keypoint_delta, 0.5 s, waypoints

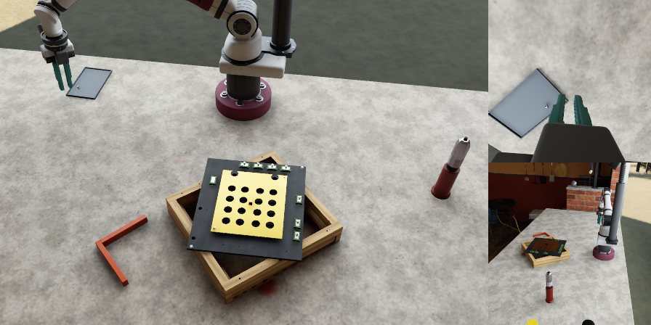R -535 904 1157, -8 100 -2, -83 -8 -56, 14. Camera 966, 0 73 68, 100 0 0

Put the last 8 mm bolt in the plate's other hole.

R510525567496500486492497493
